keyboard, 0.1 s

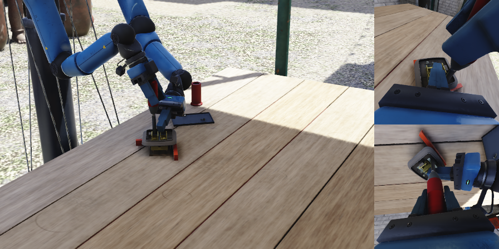R -106 572 1550, 45 87 -21, 41 0 91, 38. L -98 662 1537, -29 40 -87, -95 -1 32, 0. Base. Camera 740, -1 39 92, 100 2 0

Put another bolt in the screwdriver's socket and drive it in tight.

R> x10 L> f2
